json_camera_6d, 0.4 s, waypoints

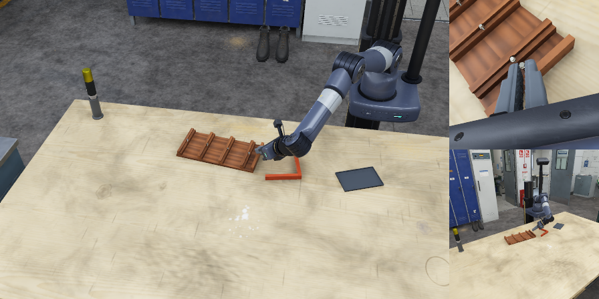R 131 1 1786, -51 8 86, 75 -44 49, 6. Base. Camera 1256, -2 -74 -67
{"arm": {"position": [0.131, 0.001, 1.786], "rotation": [-0.419, -0.893, -0.167, 0.750, -0.444, 0.490], "gripper": 0.006}, "base": [0.000, 0.000, 0.000]}

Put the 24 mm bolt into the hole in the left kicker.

{"arm": {"position": [0.133, 0.004, 1.789], "rotation": [-0.420, -0.892, -0.167, 0.750, -0.444, 0.490], "gripper": 0.000}, "base": [0.000, 0.000, 0.000]}
